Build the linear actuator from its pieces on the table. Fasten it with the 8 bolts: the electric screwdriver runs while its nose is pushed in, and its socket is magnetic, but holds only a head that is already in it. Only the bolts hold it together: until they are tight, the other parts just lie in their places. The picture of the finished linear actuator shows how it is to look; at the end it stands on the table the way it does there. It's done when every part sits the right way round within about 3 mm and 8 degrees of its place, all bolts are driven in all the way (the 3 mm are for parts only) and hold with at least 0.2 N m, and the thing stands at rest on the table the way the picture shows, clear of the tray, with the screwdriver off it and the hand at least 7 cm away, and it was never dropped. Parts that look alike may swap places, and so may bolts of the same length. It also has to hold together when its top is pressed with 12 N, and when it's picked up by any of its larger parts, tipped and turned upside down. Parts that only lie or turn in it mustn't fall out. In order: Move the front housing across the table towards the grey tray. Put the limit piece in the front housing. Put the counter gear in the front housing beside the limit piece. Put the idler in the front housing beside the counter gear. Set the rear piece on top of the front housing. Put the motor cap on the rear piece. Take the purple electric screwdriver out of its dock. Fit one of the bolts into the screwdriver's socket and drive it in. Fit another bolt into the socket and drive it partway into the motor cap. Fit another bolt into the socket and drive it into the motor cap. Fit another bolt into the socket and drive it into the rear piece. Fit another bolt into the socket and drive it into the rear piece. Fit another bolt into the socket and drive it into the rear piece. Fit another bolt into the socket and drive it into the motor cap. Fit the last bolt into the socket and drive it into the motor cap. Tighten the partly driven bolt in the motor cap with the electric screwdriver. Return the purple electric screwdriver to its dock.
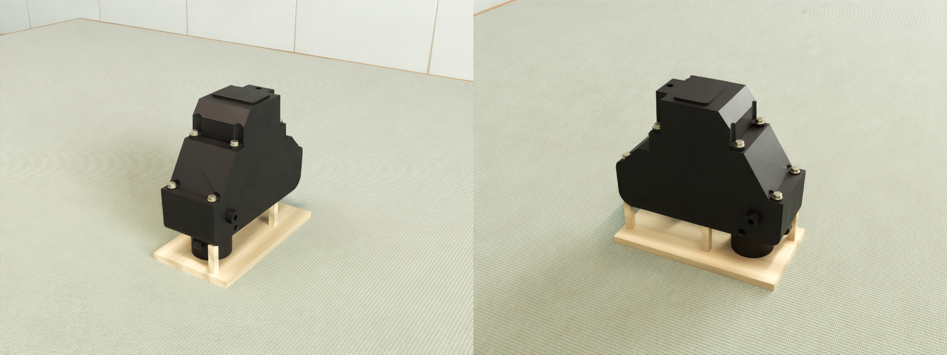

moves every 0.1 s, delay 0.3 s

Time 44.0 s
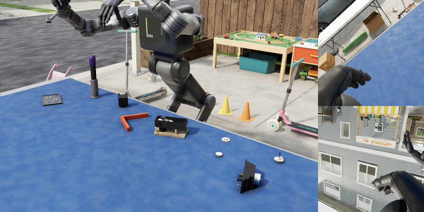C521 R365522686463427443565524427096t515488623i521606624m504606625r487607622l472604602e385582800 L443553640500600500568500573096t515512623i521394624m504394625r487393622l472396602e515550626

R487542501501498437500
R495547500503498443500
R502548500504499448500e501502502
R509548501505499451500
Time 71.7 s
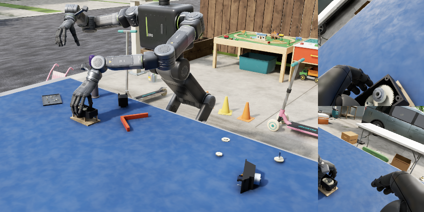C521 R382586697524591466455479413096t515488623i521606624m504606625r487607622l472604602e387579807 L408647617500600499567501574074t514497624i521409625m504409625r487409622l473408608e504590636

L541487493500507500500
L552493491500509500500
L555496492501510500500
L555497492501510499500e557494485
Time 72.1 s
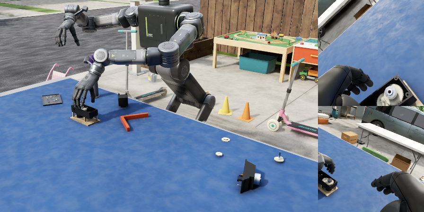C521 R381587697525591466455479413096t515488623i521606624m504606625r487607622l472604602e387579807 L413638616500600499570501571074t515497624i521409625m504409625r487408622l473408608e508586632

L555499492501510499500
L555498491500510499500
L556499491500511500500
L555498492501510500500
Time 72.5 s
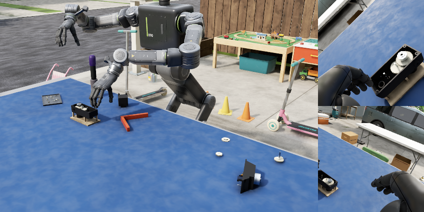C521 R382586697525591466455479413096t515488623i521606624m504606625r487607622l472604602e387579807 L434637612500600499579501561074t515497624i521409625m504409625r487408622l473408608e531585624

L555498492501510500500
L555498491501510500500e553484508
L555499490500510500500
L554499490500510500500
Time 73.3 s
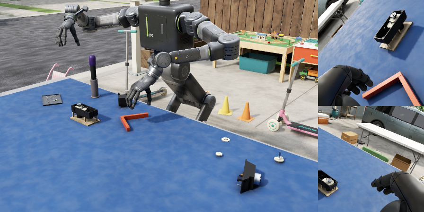C521 R382586697524591466455479413096t515488623i521606624m504606625r487607622l472604602e387579807 L477636605499600499593501537074t515497624i521409625m504409625r487408622l473408608e574576627

L555500493500510500500
L554499493500510499500
L553498493500510499500
L552498494500511500500
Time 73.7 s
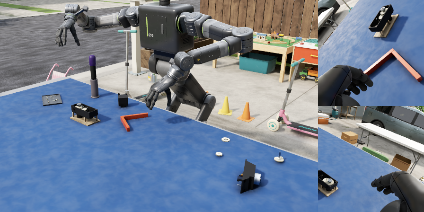C521 R382586697524591466455479413096t515488623i521606624m504606625r487607622l472604602e387579807 L499636602499600500597501524074t515497624i521409625m504409625r487408622l473408608e591570635

L553499494500511500500
L553499494500510500500
L551498492501510500500
L552498491501510499500
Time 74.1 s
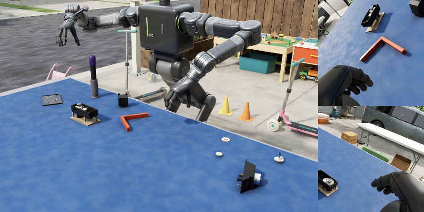C521 R382586697524591466455479413096t515488623i521606624m504606625r487607622l472604602e387579807 L521636599499600499599501510074t515497624i521409625m504409625r487408622l473408608e602564643

L552499492500511499500
L553499493500510499500
L552499493500510500500
L554499492500510500500
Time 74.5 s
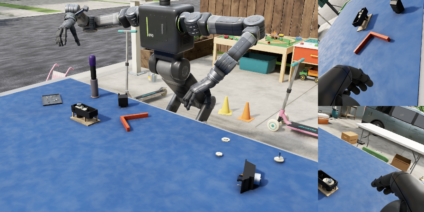C521 R382586697524591466455479413096t515488623i521606624m504606625r487607622l472604602e387579807 L542635595500600500600500497074t515497624i521409625m504409625r487408622l473408608e607559649

L555499491500510499500
L554498492500510499500
L551498493500510499500
L543498494500508499500
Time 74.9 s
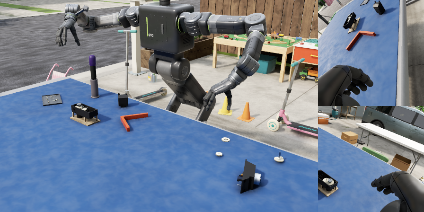C521 R382586697524591466455479413096t515488623i521606624m504606625r487607622l472604602e387579807 L563635592499600499598501483074t515497624i521409625m504409625r487408622l473408608e609558652

L535498494501507499500
L523499496501505499500
L513500497
L505499499500501499500
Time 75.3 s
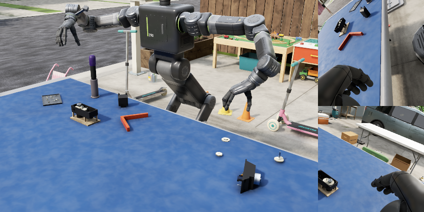C521 R382586697524591466455479413096t515488623i521606624m504606625r487607622l472604602e387579807 L582634589499600499596501471074t515497624i521409625m504409625r487408622l473408608e608559650

hold
hold
hold
hold
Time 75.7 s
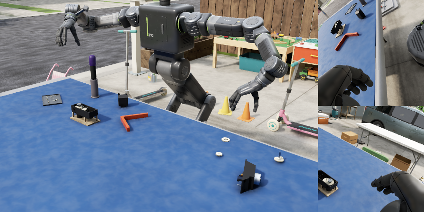C521 R382586697524591466455479413096t515488623i521606624m504606625r487607622l472604602e387579807 L588635588500600500594500467074t515497624i521409625m504409625r487408622l473408608e606561648

hold
B503505500
B508514501
B515525501
B522534501
B527543501
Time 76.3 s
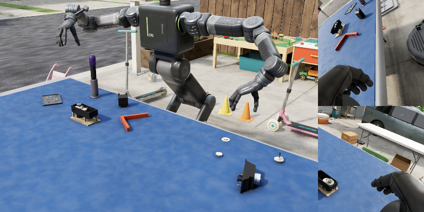C521 R382586696524591466455479413096t515488623i521606624m504606625r487607622l472604602e387579806 L588634588500600500594500467074t515497624i521409625m504409625r487408622l473408608e606561647

L500502497 B531550502
B533554503
B534555503
B534556502
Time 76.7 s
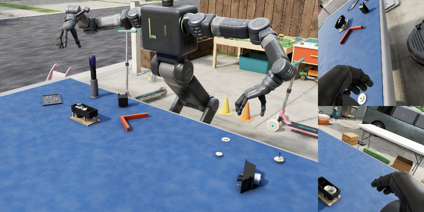C521 R387586680525591466456479413096t515488623i521606624m504606625r487607622l472604602e391579790 L592634573500600500595500468074t515497624i521409625m504409625r487408622l473408608e610561632

B533554502
B531550502
B527543502
B521535501
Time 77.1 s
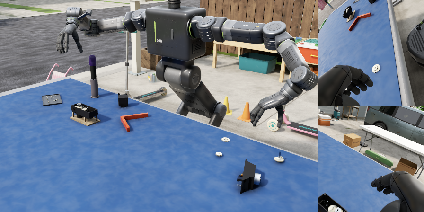C521 R395586653525591466456479413096t515488623i521606624m504606625r487607622l472604602e399579763 L602635547500600500595500468074t515497624i521409625m504409625r487408622l473408608e619561607

B516526501
B509514501
hold
hold
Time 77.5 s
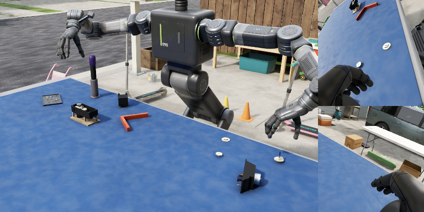C521 R401586630525591467457480412096t515488623i521606624m504606625r487607622l472604602e405579741 L609635525500600500595500469074t515497624i521409625m504409625r487408622l473408608e626560586

hold
hold
hold
hold
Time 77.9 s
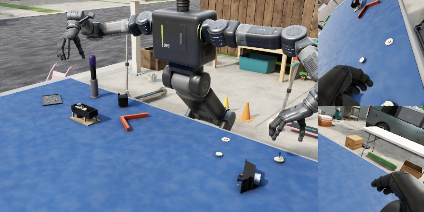C521 R402586627525591466457479412096t515488623i521606624m504606625r487607622l472604602e406579737 L610634522500600500595500469074t515497624i521409625m504409625r487408622l473408608e628560582

hold
hold
hold
hold
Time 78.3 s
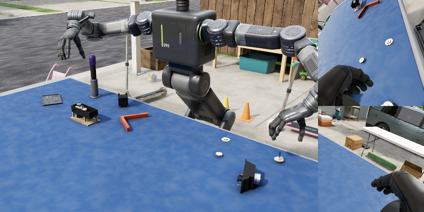C521 R403586627525591466457479412096t515488623i521606624m504606625r487607622l472604602e406579737 L610635522500600500595500469074t515497624i521409625m504409625r487408622l473408608e627561582

hold
hold
hold
Lt500502500i499498500m500505499r500501500
Lt500506500i497493500m500523491r500516497l500506502
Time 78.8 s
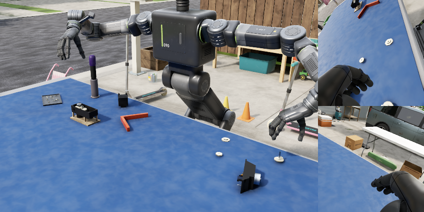C521 R403586627525591466457479412096t515488623i521606624m504606625r487607622l472604602e406579737 L610635522500600500595500469074t515497624i521409625m504409625r487408622l473408608e627561582

Lt501511500i496490500m501543470r501538482l503532499
Lt501512499i496491499m502539456r502547459l507552478
Li497493498m502521464r502531454l506543454
Lt500504499m501506482r501511467l502518455
Lm500502493r501502488l500501477
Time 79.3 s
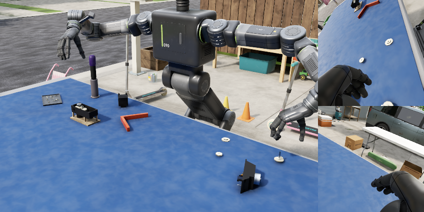C521 R403586627525591466457479412096t515488623i521606624m504606625r487607622l472604602e406579737 L610635522500600500595500469071t515504625i518401626m504435614r488428617l474420611e627561582

Lm500500496r500500497l500498492
Lr500500498l500499497
Lr500500498
Lm500500499r500500498
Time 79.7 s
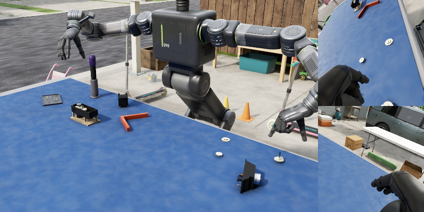C521 R403586627525591466457479412096t515488623i521606624m504606625r487607622l472604602e406579737 L610635522500600500595500469071t515512623i515396624m506457578r490459570l479462563e627561582

Lr500500498
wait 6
L498499500t500496501i500504501
L496500499t500491501i500509501
L492502497500501500500t500489501i500512500
L488508495t500488500i500507499
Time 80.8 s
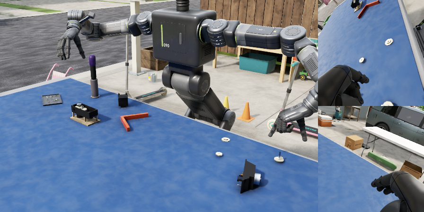C521 R403586627525591466457479412096t515488623i521606624m504606625r487607622l472604602e406579737 L610635522500600500595500469071t515512623i515396624m506456574r490459567l478461560e627561582

L488515494500502500500t500489495
L492522497t500488488i500506490
L497522499t500488483i500511482
L499517501t501491487i501510484
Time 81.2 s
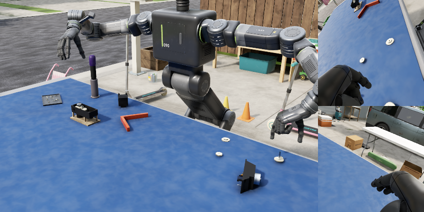C521 R403586627525591466457479412096t515488623i521606624m504606625r487607622l472604602e406579737 L608636521500600500595500468052t515500624i515410626m506456574r490459567l478461560e626562581

L499510500t501489493i501509491
Lt501490498i501510498
Lt501488500i501511500
Lt501492500i501510500
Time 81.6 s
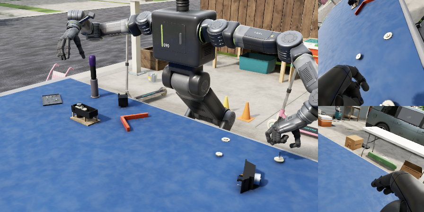C521 R403586627525591466457479412096t515488623i521606624m504606625r487607622l472604602e406579737 L606644520500600500594500467031t516485609i516422610m506456574r490459567l478461560e623565577

Li501505500
Lt500498500i500503500
Lt499505499i500502499r500500499
Lt500499498i501508497m500500498r500500497l501499498
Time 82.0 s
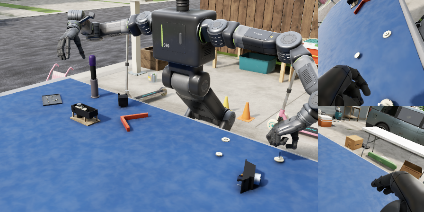C521 R403586627525591466457479412096t515488623i521606624m504606625r487607622l472604602e406579737 L606646520500600500594500467012t517472607i517434608m506457574r490459567l478461560e622566577

Lt501492495i503512494m500500497l501500497
Lt501488495i502512494m500500497r500500497l501500497
Lt500501502i499494503m500500502r500500502l500500501
Lt500504503m500500502r500500502l500500502
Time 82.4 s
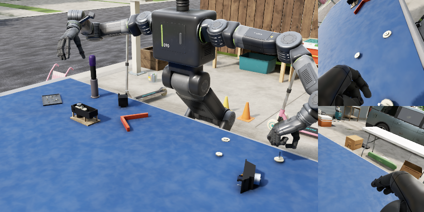C521 R403586627525591466457479412096t515488623i521606624m504606625r487607622l472604602e406579737 L606646520500600500594500467010t517472606i518439607m506457573r490459566l479461559e622566577

Lt499505504m500500502
Lm500500501r500500501l500500501
hold
hold
